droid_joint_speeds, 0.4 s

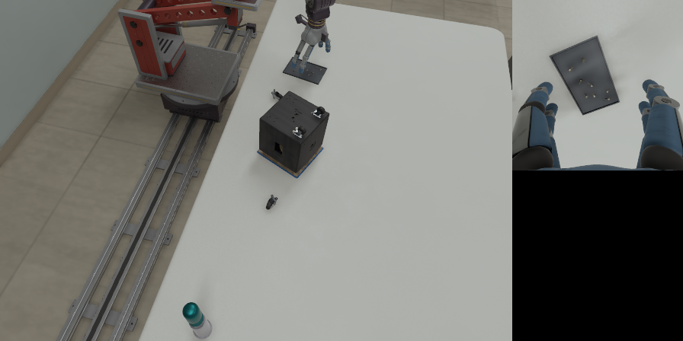R joints 45 36 108 4 39 -109, 681 -360 66, 0 6 -100, 49 87 5, 126, tips 18 -74 147, 18 74 147, -18 74 147, -18 -74 147. Torso joints 355. Base. Camera 806 -1482 1001, -16 52 -84, 96 29 0

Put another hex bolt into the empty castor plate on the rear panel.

[-0.01, -0.01, 0.01, -0.13, -0.12, -0.42, 0.00, 0.000, 0.000, 0.000, 0.000, 0.000, 0.000, 0.000, 0.000, 0.000, 0.000, 0.000, 0.000, 0.000, 0.000, 0.000, 0.000]
